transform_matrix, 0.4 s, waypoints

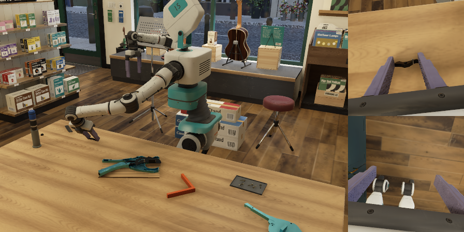R 486 -64 262, 0 0 -100, -1 -100 0, 128. L 394 516 29, 3 -60 -80, -100 -5 0, 52. Base. Camera -793 1863 868, 41 -83 -37, -89 -45 1
right matrix: 1.000 -0.007 -0.001 0.486 -0.007 -1.000 0.003 -0.064 -0.001 -0.003 -1.000 0.262; gripper: 0.128
left matrix: 0.044 -0.999 0.032 0.394 -0.798 -0.055 -0.600 0.516 0.601 0.001 -0.799 0.029; gripper: 0.052
base: 0.000 0.000 0.000

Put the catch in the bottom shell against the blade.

right matrix: 1.000 -0.020 -0.001 0.486 -0.020 -1.000 0.004 -0.064 -0.001 -0.004 -1.000 0.262
left matrix: 0.274 -0.904 0.329 0.394 -0.575 -0.428 -0.697 0.516 0.771 0.001 -0.636 0.029; gripper: 0.042
